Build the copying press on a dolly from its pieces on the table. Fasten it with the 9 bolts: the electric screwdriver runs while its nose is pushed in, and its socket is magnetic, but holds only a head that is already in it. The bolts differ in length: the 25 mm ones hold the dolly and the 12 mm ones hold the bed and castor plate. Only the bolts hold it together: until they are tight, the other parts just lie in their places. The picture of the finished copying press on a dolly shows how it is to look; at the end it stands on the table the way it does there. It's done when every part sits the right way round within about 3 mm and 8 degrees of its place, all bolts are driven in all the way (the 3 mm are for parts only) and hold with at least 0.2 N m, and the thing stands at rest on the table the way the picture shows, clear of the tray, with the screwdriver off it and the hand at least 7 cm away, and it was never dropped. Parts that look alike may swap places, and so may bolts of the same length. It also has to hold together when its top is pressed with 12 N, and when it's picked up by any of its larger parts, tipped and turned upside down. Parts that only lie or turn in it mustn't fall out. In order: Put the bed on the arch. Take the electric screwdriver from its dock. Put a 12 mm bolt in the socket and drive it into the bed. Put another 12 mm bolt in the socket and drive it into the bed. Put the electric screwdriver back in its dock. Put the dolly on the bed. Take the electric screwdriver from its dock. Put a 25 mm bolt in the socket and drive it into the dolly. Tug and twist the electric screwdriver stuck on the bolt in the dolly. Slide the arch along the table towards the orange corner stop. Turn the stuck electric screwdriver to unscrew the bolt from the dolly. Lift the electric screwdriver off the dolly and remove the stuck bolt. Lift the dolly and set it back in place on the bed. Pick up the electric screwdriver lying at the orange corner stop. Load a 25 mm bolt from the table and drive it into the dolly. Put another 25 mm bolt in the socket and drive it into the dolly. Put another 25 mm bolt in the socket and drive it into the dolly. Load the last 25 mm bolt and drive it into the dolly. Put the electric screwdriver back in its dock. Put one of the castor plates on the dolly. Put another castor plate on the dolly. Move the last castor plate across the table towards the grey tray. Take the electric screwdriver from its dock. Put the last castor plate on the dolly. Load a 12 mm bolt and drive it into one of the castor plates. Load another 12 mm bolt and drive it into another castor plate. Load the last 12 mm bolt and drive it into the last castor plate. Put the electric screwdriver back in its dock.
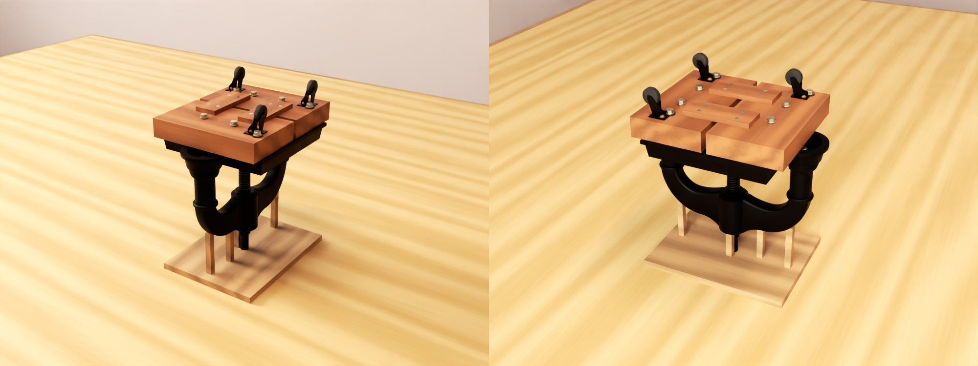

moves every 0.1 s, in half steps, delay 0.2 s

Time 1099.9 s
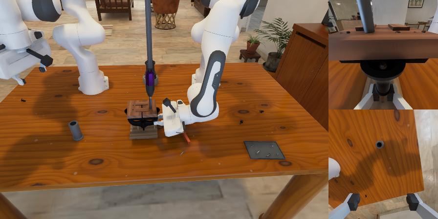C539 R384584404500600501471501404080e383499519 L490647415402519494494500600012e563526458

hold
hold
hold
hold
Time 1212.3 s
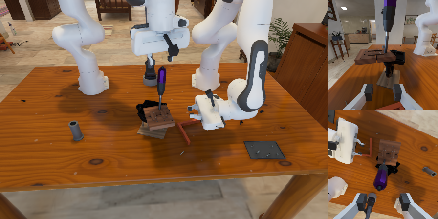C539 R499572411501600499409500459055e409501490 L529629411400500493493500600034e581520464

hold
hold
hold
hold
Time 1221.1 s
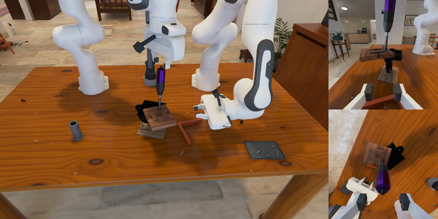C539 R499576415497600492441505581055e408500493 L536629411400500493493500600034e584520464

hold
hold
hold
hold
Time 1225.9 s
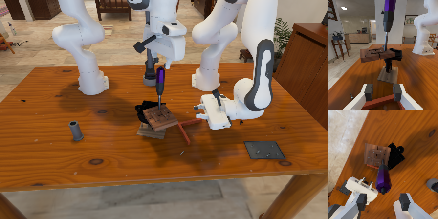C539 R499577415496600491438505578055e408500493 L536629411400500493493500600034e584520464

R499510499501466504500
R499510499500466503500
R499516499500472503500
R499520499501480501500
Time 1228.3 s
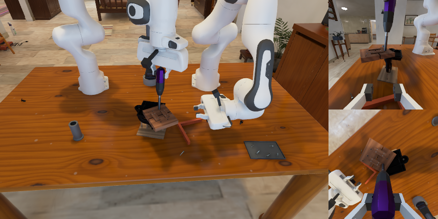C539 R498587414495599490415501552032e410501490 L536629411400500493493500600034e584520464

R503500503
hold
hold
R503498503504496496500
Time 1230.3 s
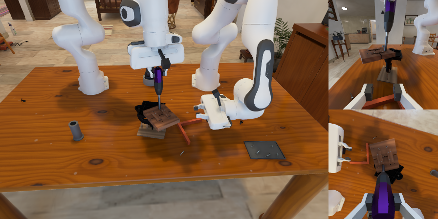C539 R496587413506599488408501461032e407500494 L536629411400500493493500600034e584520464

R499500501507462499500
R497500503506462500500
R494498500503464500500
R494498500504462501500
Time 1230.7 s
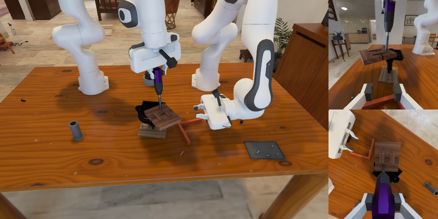C539 R496587413510599491423503437031e407500494 L536629411400500493493500600034e584520464

R493500499503462503500
R494500500503468503500
R493500499504476504500
R494500500504486504500
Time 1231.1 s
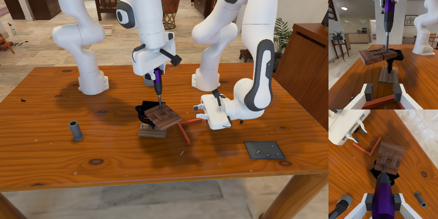C539 R496587413513599494440503420032e406500494 L536629411400500493493500600034e584520464

R494500500504494504500
hold
hold
hold
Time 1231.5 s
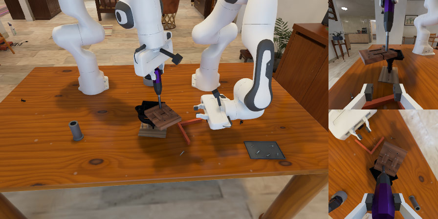C539 R496587413514599495448503415032e406500494 L536629411400500493493500600034e584520464

R496500501
hold
hold
hold
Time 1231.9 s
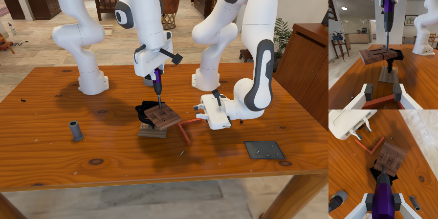C539 R496587413514599495448503415032e406500494 L536629411400500493493500600034e584520464

hold
hold
hold
hold
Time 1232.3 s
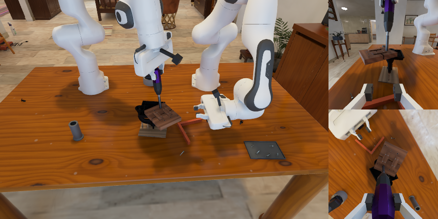C539 R496587413514599495448503415032e406500494 L536629411400500493493500600034e584520464

hold
hold
hold
hold
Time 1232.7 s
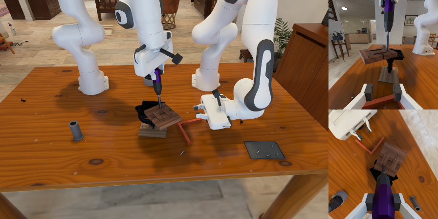C539 R496587413515599495448504415032e406500494 L536629411400500493493500600034e584520464

hold
hold
hold
hold
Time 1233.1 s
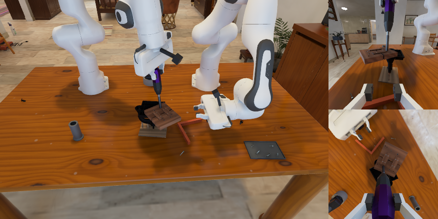C539 R496587413515599495448503415032e406500494 L536629411400500493493500600034e584520464

hold
hold
hold
hold
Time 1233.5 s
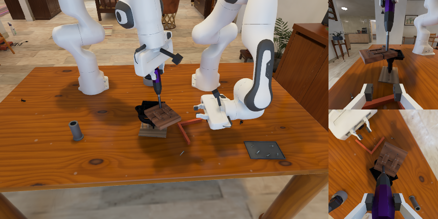C539 R496587413514599495448503415032e406500494 L536629411400500493493500600034e584520464

hold
hold
hold
hold
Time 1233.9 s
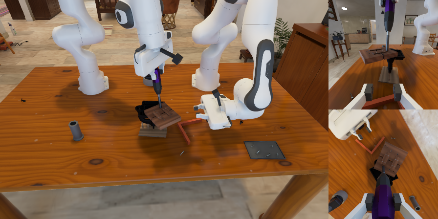C539 R496587413514599495448504415032e406500494 L536629411400500493493500600034e584520464

hold
hold
hold
hold
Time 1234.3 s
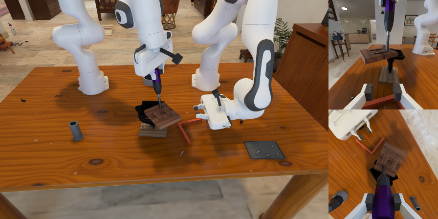C539 R496586413515599495448504415032e406500494 L536629411400500493493500600034e584520464

hold
hold
hold
hold
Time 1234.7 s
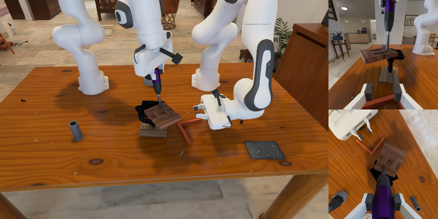C539 R496586413515599496448504415032e406500494 L536629411400500493493500600034e584520464

hold
hold
hold
hold
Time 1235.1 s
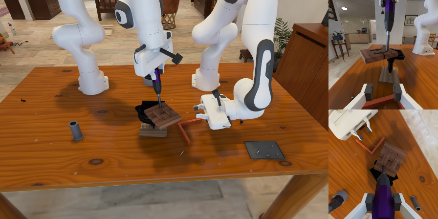C539 R496586413515599496448504415032e406500494 L536629411400500493493500600034e584520464

hold
hold
hold
hold
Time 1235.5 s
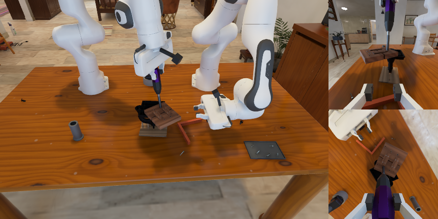C539 R496587413515599496448504415032e406500494 L536629411400500493493500600034e584520464

hold
hold
hold
hold
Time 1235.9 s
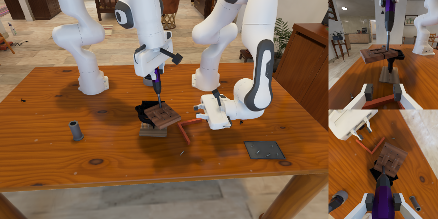C539 R496587413515599496448504415032e406500494 L536629411400500493493500600034e584520464

hold
hold
hold
hold
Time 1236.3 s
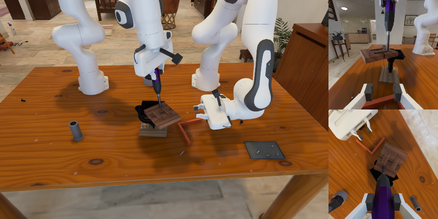C539 R496586413515599496448504415032e406500494 L536629411400500493493500600034e584520464

hold
hold
hold
hold
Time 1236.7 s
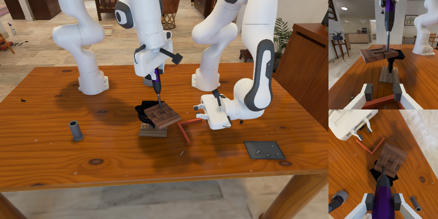C539 R496586413515599496448504415032e406500494 L536629411400500493493500600034e584520464

hold
hold
hold
hold
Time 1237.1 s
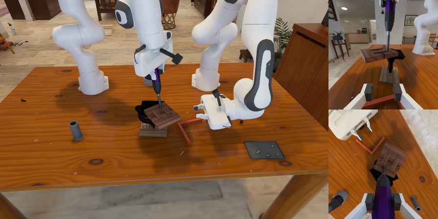C539 R496587413515599496448504415031e406500494 L536629411400500493493500600034e584520464

hold
hold
hold
hold
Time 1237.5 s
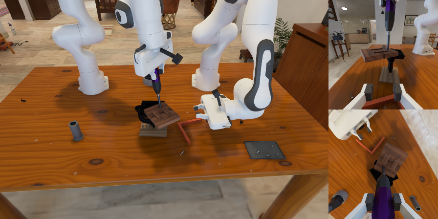C539 R496587413515599496448504415032e406500494 L536629411400500493493500600034e584520464

hold
hold
hold
hold
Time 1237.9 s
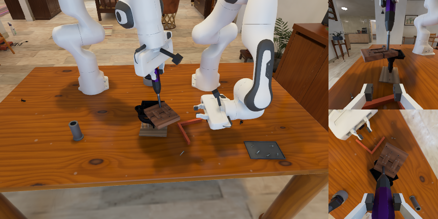C539 R496587413515599496448504415032e406500494 L536629411400500493493500600034e584520464

hold
hold
hold
hold
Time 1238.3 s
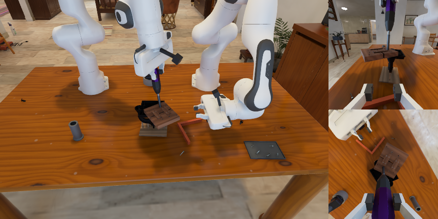C539 R496587413515599496448504415032e406500494 L536629411400500493493500600034e584520464

hold
hold
hold
hold
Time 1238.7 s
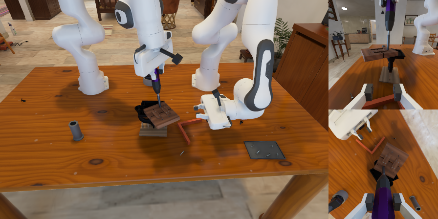C539 R496587413515599496448504415032e406500494 L536629411400500493493500600034e584520464

hold
hold
hold
hold
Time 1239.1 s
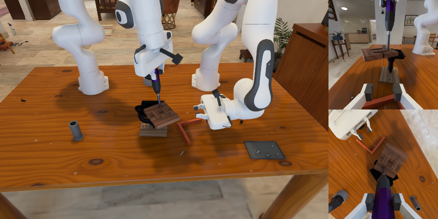C539 R496587413515599496448504415032e406500494 L536629411400500493493500600034e584520464

hold
hold
hold
hold
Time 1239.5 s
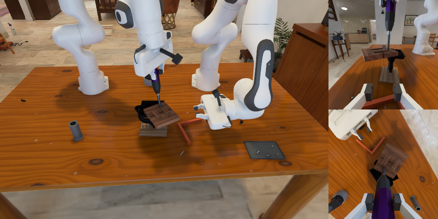C539 R496587413515599496448504415032e406500494 L536629411400500493493500600034e584520464

hold
hold
hold
hold
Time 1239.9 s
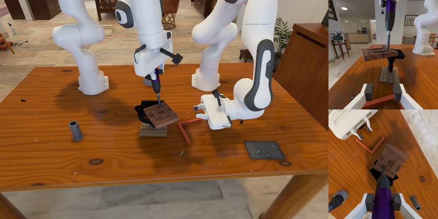C539 R496587413514599496448504415032e406500494 L536629411400500493493500600034e584520464

hold
hold
hold
hold
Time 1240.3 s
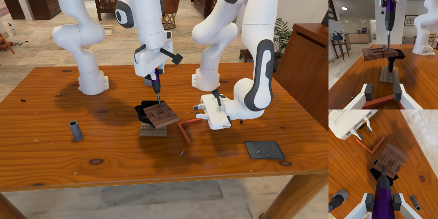C539 R496587413514599496448504415032e406500494 L536629411400500493493500600034e584520464

hold
hold
hold
hold
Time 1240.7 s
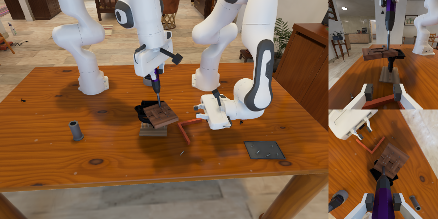C539 R496586413514599496448504415032e406500494 L536629411400500493493500600034e584520464

hold
hold
hold
hold
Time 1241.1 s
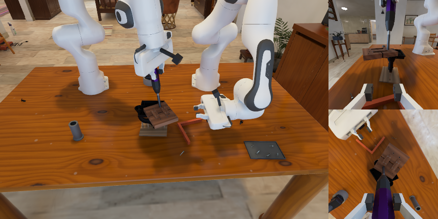C539 R496586413514599496448504415031e406500494 L536629411400500493493500600034e584520464

hold
hold
R496508501
hold
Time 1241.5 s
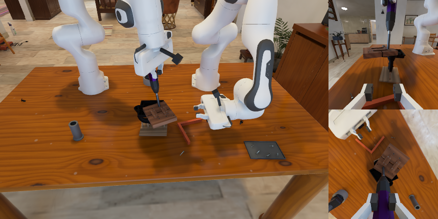C539 R496586413513599496448503415002e406500494 L536629411400500493493500600034e584520464

hold
hold
hold
hold
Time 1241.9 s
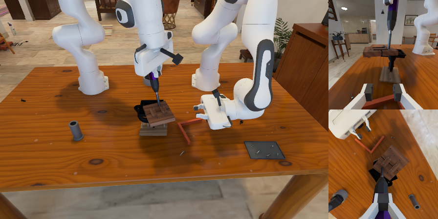C539 R496586413512599496448503415000e407500493 L536629411400500493493500600034e584520464

hold
hold
hold
hold
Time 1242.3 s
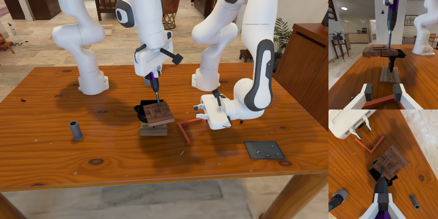C539 R496586413513599496448503415000e406500494 L536629411400500493493500600034e584520464

hold
hold
hold
hold
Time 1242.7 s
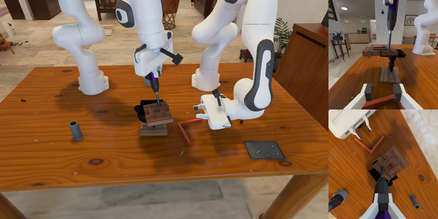C539 R496586413513599496448503415000e406500493 L536629411400500493493500600034e584520464

hold
hold
hold
hold
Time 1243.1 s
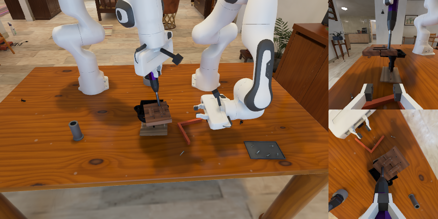C539 R496586413512599496448503415000e407500493 L536629411400500493493500600034e584520464

hold
hold
hold
hold
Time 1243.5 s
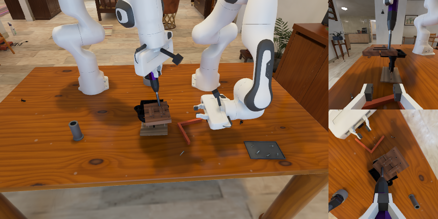C539 R496586413513599496448503415000e407500493 L536629411400500493493500600034e584520464

hold
hold
hold
R497506500
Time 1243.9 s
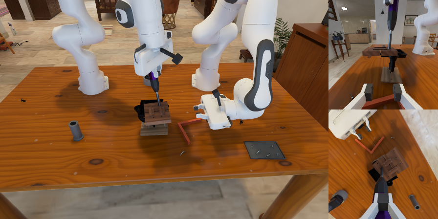C539 R496586413513599496448503415000e406500494 L536629411400500493493500600034e584520464

hold
hold
hold
hold
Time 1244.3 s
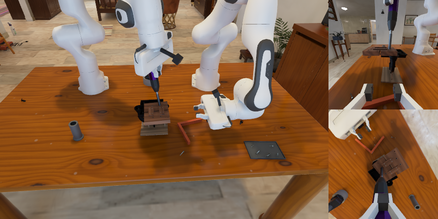C539 R496586413513599496448503415000e406500494 L536629411400500493493500600034e584520464

hold
hold
hold
hold
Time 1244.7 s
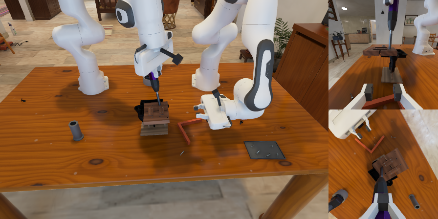C539 R496586413513599496448503415000e407500493 L536629411400500493493500600034e584520464

hold
hold
hold
hold
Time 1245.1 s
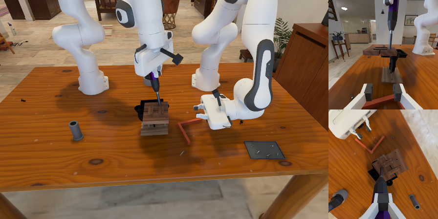C539 R496586413513599496448503415000e407500493 L536629411400500493493500600034e584520464

hold
hold
hold
hold
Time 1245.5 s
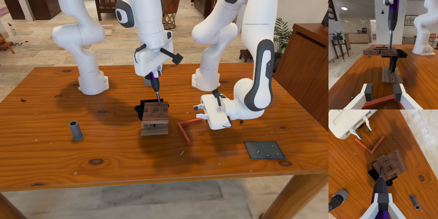C539 R496586413513599496448503415000e406500494 L536629411400500493493500600034e584520464

hold
hold
hold
hold
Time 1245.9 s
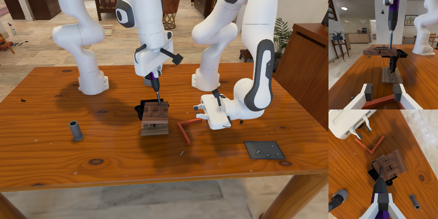C539 R496586413513599496448503415000e407500493 L536629411400500493493500600034e584520464

hold
hold
hold
hold
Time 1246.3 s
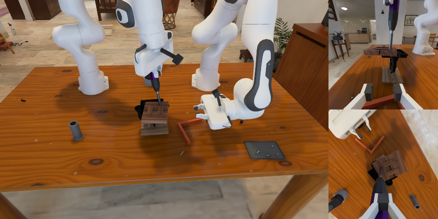C539 R496586413513599496448504415000e407500493 L536629411400500493493500600034e584520464

hold
hold
hold
hold
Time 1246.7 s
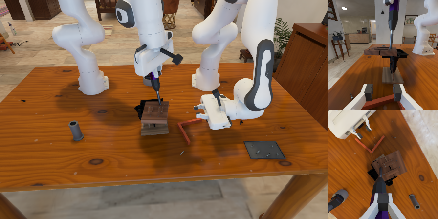C539 R496586413513599496448504415000e407500493 L536629411400500493493500600034e584520464

hold
hold
hold
hold
